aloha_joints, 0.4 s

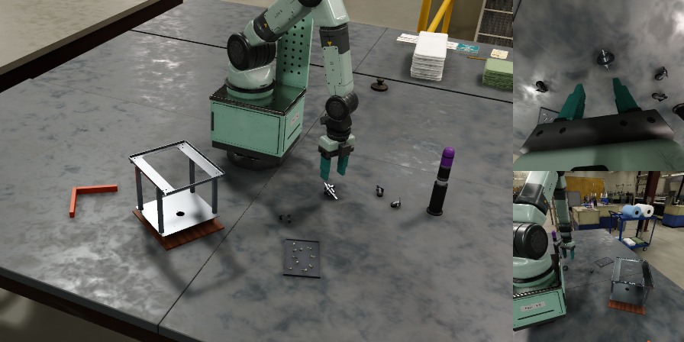R joints -61 40 6 127 -15 14 26, 153 312 107, 0 -1 -100, -81 59 0, 52. Camera 1627 649 1026, -79 -31 -53, -39 92 4
[-1.067, 0.699, 0.100, 2.209, -0.263, 0.248, 0.457, 0.55]

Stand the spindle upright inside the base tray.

[-1.124, 0.734, 0.096, 2.182, -0.272, 0.239, 0.466, 0.55]
